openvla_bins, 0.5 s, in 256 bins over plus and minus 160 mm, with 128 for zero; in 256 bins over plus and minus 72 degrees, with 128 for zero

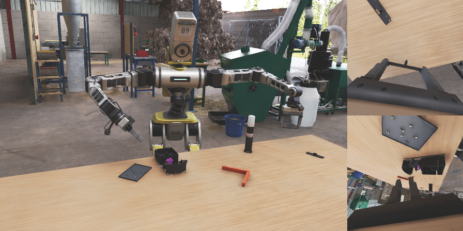R -152 110 1337, 71 70 5, -13 6 99, 20. L 688 64 1720, -4 96 28, -99 -7 9, 88. Base. Camera 643, 3 -96 -28

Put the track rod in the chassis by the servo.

130 129 128 128 128 128 46 113 63 100 126 131 132 181 128 128 128
